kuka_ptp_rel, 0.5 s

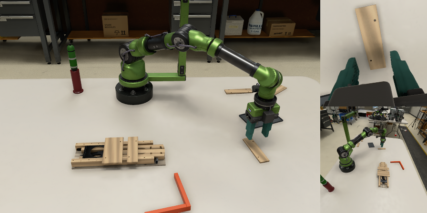R joints -43 59 16 49 -40 86 19, 375 447 67, 0 0 -100, 21 -98 0, 51. Camera 1177 86 723, -83 2 -56, 3 100 0

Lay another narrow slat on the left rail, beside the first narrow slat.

PTP_REL {A1 0.03, A2 5.64, A3 -0.34, A4 -2.95, A5 0.56, A6 -3.28, A7 0.06}
